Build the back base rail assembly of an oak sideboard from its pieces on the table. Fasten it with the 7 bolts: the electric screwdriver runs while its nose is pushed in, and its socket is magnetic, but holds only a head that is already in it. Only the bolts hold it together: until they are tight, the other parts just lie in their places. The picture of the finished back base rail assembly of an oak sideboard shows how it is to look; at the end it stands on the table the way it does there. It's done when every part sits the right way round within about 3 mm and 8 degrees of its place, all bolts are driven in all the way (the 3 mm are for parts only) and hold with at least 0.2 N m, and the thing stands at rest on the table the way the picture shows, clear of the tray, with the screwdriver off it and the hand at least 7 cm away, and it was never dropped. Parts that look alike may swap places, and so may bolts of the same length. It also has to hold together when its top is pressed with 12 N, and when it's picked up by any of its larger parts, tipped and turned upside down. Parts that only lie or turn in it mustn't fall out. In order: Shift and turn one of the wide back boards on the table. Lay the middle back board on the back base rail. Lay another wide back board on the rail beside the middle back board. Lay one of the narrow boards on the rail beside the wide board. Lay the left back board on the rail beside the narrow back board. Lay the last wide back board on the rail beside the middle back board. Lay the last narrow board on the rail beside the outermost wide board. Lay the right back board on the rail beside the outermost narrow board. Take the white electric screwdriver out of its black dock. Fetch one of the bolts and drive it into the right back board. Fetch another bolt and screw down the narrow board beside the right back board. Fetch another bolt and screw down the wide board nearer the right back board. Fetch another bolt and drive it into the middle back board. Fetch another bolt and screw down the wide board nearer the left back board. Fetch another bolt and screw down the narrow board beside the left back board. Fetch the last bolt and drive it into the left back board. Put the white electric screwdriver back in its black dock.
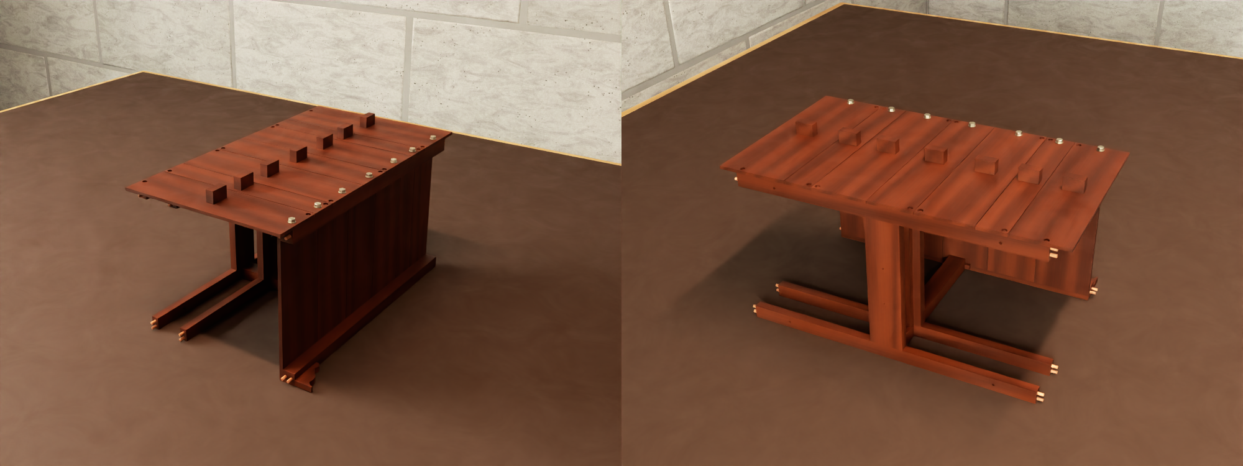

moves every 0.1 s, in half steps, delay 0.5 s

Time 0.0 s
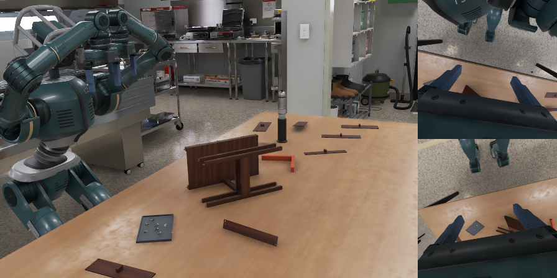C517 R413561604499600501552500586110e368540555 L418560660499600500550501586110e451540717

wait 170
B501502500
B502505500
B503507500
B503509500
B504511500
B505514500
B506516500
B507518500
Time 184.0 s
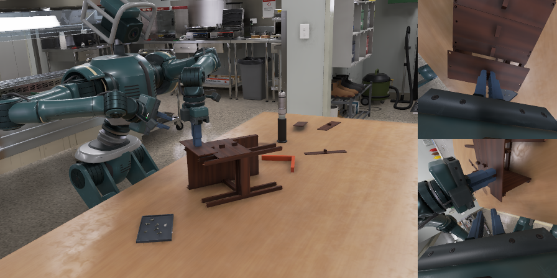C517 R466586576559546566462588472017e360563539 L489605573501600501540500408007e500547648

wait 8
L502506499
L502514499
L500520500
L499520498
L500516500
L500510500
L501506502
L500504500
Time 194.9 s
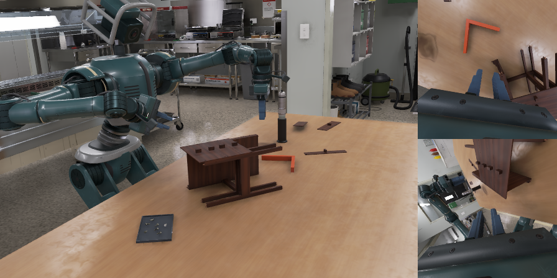C517 R466586576559546566462588472017e360563539 L550600629501600500477501403024e527547701

L574532569502526499500
L572540565502526499500
L568548563499524498500
L559554557499522498500
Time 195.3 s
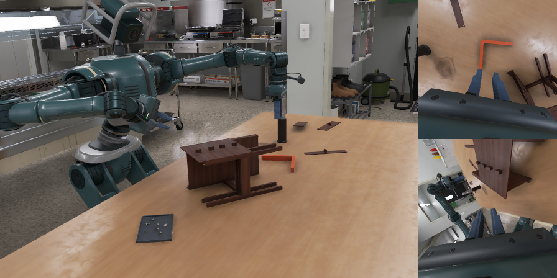C517 R466586576559546566462588472017e360563539 L567605644501600500463500407024e528551710

L542554542500516500500
L527548523500510500500
L515532509501506497500
L507520503
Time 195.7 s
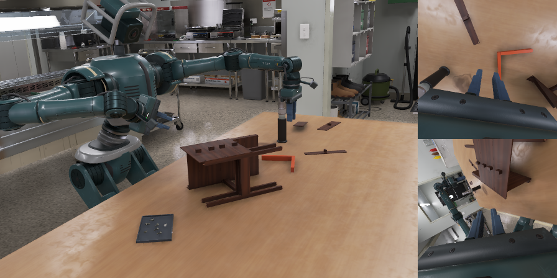C517 R466586576559546566462588472017e360563539 L582613659501600500446501416024e529556713

hold
L500502500
hold
hold
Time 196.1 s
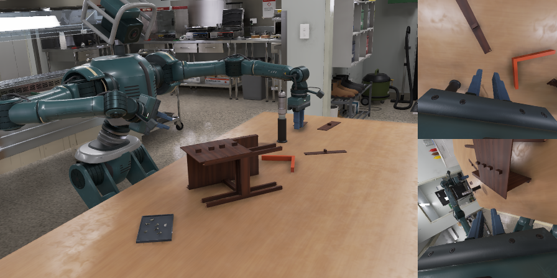C517 R467586576559546566462588472017e360563539 L589623667500600500438500422024e529562712

L500500500
hold
B500502500
B500505500
B500508500
B500511500
B500514500
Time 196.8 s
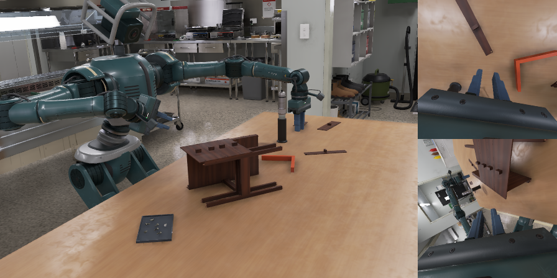C517 R466586576559546566462588472017e360563539 L590625667502600500437501423024e529563712

B500518500
B500521500
B500523500
B500525501
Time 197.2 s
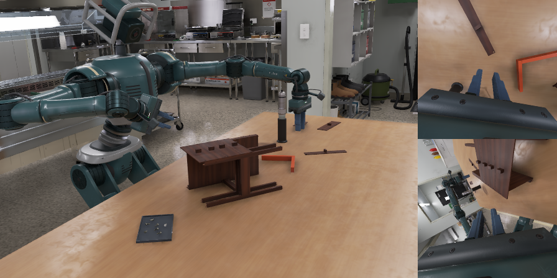C517 R468586578559546566462588472017e361563540 L591625670502600500437501422024e530563714

B500527501
B500529500
B500531500
B500533500
